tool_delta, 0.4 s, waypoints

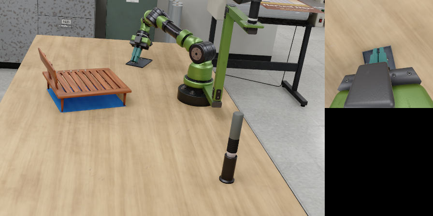R -76 717 2233, -23 81 -54, -92 0 39, 6. Camera 748, 4 40 92, 100 -10 0

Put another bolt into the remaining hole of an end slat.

R502501502487500518494
